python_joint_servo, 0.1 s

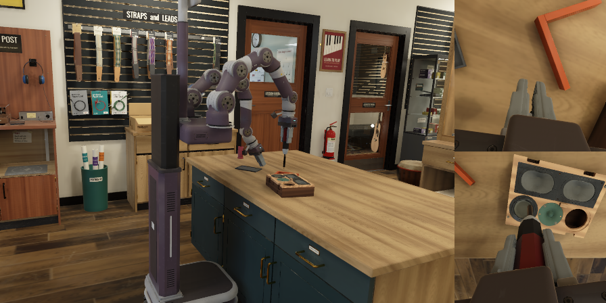R joints -8 27 25 88 1 40 -3, 475 -127 256, -1 1 -100, 18 -98 -1, 31. L joints -10 45 43 90 -1 -27 23, 483 111 76, 48 -10 -87, 14 -97 19, 9. Torso joints 794. Base. Camera -626 -1690 554, 43 88 -19, 90 -43 3
right.servo_j([-0.143, 0.477, 0.437, 1.541, 0.020, 0.692, -0.053])
right.gripper.move(0.031)
left.servo_j([-0.176, 0.788, 0.744, 1.571, -0.020, -0.479, 0.398])
left.gripper.move(0.009)
torso.move(0.794)
base.move(0.000, 0.000, 0.000)

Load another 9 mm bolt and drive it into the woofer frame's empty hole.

right.servo_j([-0.078, 0.474, 0.442, 1.547, 0.010, 0.678, -0.040])
right.gripper.move(0.000)
left.servo_j([-0.088, 0.861, 0.632, 1.479, 0.011, -0.161, 0.507])
left.gripper.move(0.019)
